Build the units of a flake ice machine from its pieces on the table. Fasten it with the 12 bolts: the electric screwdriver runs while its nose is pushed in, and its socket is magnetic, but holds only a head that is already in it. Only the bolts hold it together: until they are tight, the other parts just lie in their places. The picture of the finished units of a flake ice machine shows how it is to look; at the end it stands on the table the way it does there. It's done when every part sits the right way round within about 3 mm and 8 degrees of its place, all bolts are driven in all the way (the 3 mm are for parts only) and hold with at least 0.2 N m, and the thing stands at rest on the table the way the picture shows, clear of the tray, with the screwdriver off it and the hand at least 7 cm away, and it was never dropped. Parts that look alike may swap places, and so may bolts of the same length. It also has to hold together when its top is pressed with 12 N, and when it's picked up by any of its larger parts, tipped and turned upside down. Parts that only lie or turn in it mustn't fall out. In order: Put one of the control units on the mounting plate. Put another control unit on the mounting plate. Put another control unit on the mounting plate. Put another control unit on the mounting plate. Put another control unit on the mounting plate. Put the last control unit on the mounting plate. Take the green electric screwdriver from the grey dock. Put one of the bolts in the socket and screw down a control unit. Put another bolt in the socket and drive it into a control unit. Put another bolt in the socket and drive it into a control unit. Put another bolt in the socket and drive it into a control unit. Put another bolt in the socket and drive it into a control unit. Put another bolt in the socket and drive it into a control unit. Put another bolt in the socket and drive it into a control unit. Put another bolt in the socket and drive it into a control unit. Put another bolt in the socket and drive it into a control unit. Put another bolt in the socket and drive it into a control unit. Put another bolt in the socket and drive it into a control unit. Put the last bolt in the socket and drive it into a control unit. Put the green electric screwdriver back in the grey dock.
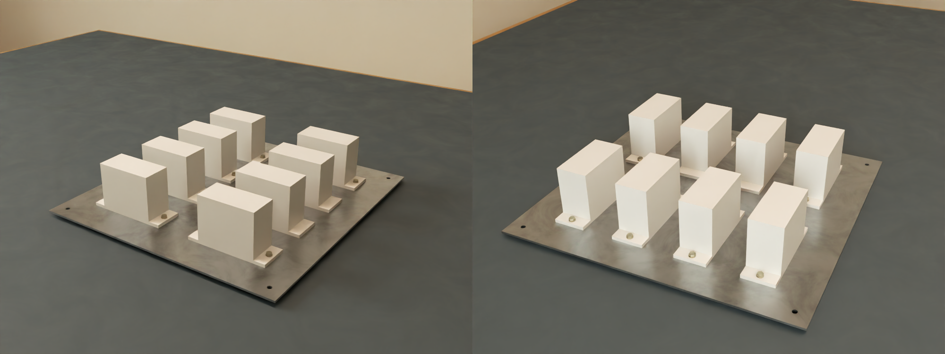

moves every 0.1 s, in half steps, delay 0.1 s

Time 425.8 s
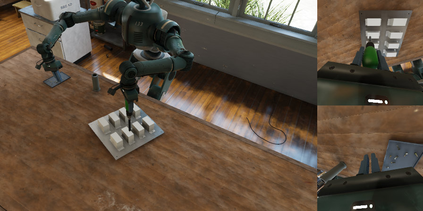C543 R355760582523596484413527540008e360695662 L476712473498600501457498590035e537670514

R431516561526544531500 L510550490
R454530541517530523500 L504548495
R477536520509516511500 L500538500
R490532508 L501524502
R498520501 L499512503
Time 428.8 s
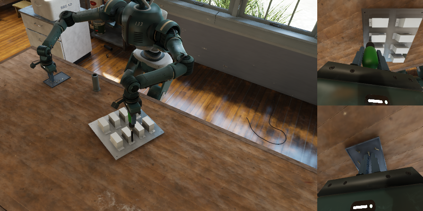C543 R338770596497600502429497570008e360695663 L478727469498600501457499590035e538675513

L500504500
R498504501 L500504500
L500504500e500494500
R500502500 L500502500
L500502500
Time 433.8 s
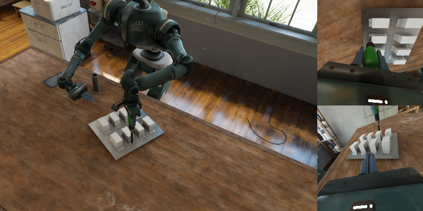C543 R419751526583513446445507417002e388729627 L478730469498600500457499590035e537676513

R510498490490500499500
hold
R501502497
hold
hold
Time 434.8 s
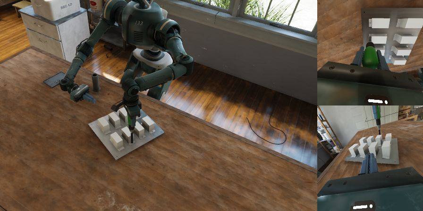C543 R421751524583509446445502416002e392730625 L478731469498600500457499590035e537676513

hold
hold
hold
hold
hold
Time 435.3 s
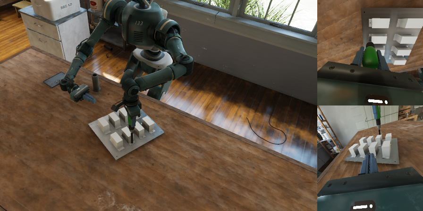C543 R421751524583509446445502416002e392730625 L478731469498600500456499590035e537676513

hold
hold
hold
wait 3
L502506499
L502500499
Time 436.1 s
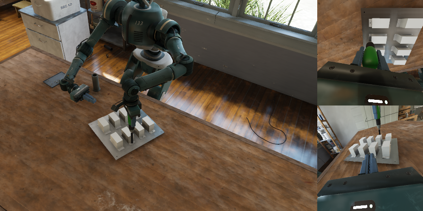C543 R421751524583509446445502416002e392730625 L478731469498600500457499590035e537676513

L502486499
L501472502
L500444500
L496428502
L490430510
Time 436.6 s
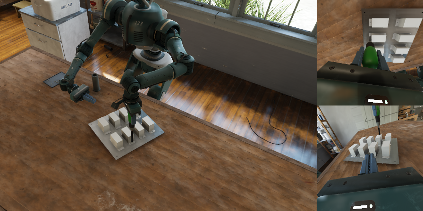C543 R421751524583509446445502416002e392730625 L478725469498600500457499590035e538674513

L480438522
L461452545
L446468559
L436478570
L430482573
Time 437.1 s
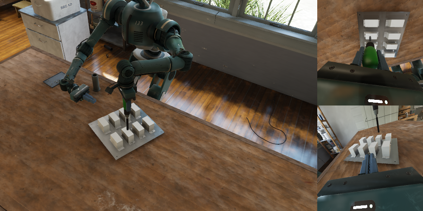C543 R421751524583509446445502416002e392730625 L471711478498600500457499590035e534669514

L429482574e461482499
L429482574
L431482574
L431484574
L430484573
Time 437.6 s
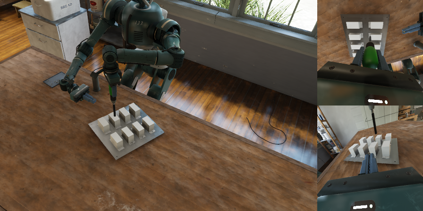C543 R421751524583509446445502416002e392729625 L452706497498600500457499590035e523665513

L430482573
L430482573
L431482574e434480518
Re496498500 L430484573
L435488568
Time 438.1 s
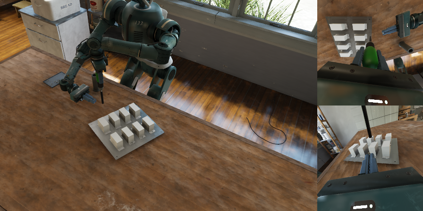C543 R421751524583509446445502416002e392730625 L434702516498600500457499590035e507661516

L454500548
L474516528
L491514509
hold
hold
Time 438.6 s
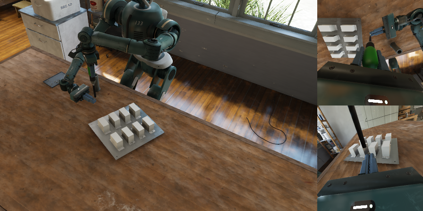C543 R421751524583509446445502416002e391729625 L424704527498600500457499590035e497660519

hold
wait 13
L498498501
L497502499
L495506498
L493512495
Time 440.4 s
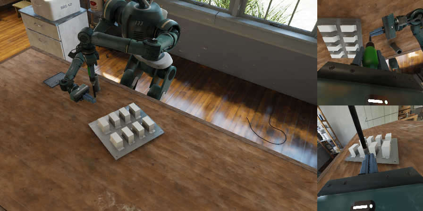C543 R421751524583509446445502416002e391729625 L423704527498600500457499590035e497660519

L493512495
L495510496
L496508497
L497508499
L500510500
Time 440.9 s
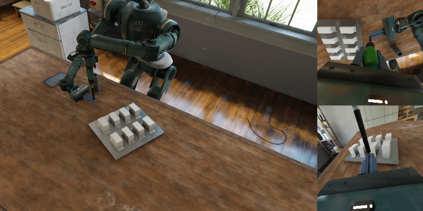C543 R421751524583509446445502416002e391729625 L422707526498600500457499590035e495662519

L501510502
L500512500
L500514500
L500514500
hold
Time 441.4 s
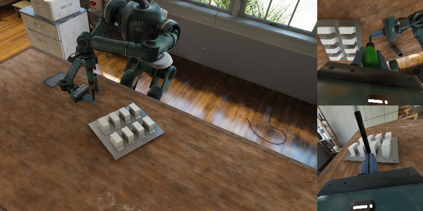C543 R421752524583510446445502416002e391729625 L422709526498600500457499590035e495663519

hold
hold
L500506500
L501500502
L501496502
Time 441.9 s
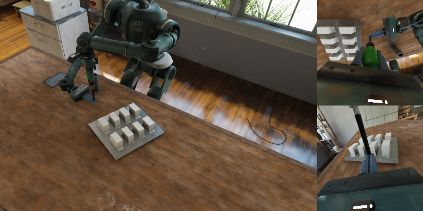C543 R421751524583509445445502416002e391729625 L422709526498600500457499590035e495663519

L500498500
L500500500
R500498500
hold
hold
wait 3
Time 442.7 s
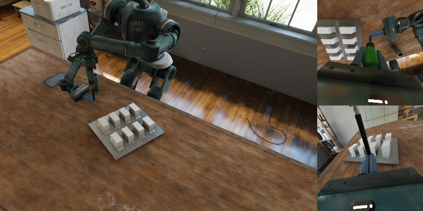C543 R421751524583509446445502416001e391729625 L422708526498600500457499590035e495662519

hold
hold
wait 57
R500498500500500500514
R500498500500500500508
hold
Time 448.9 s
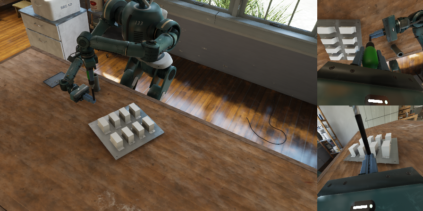C543 R421751524583509446445502416004e391729625 L422708526498600500457499590035e495662519

hold
R499498503 L500498500
R490498508 L500490500
R476498515502500499500 L508482493
R457502530514502501500 L526484477
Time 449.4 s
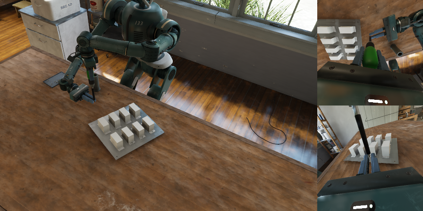C543 R420750525584509446445502416008e391729625 L422708526498600501457499590035e495662519

R443506545534504504505 L548490458
R431512561560510506500 L564500442
R423516572577518508497 L573504434
R418520579583524509500 L577508432
R416520580584532511500 L579508431
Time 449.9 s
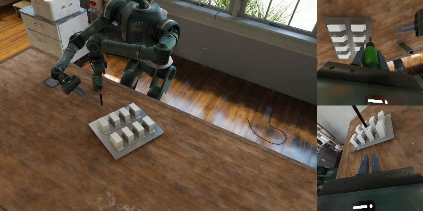C543 R403753540577538449437535431010e377723638 L437707513498600500457499590035e508663515

R416518583582538512500 L579508431
R416516583578544514500 L577508432
R412516585575550516500 L575510433
R411514583570554519500 L571512438
R411512583565558523500 L561520448e548508503
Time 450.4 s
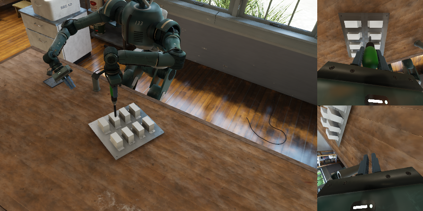C543 R380758563552578464416554496010e364706653 L457710495498600501457499590035e526667513

R412512581560562526500 L547530460
R410512582555566529500 L530540476
R411512583549568530500 L517548489
R413510582542570534500 L507548496
R422514573534564534500 L502542499
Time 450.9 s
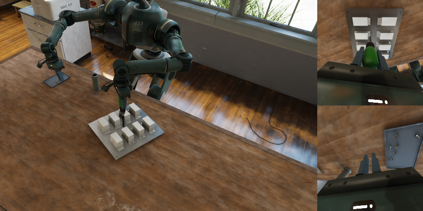C543 R357760585516598489426519565010e360694663 L466720487498600501457499590035e535671513

R444526552522546527500 L500528500
R466536530511526517500 L500516500
R487536514507512508500 L500504500
R497526504
R502514499
